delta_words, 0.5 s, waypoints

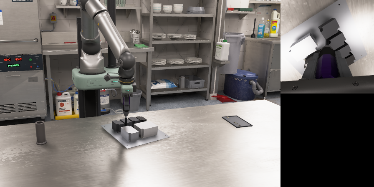R -59 446 1285, -1 98 17, -13 -17 98, 31. Base. Camera 595, 0 29 96, 100 -2 0

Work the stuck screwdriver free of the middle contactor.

R away 2 tipleft 1 close 31 B500500500
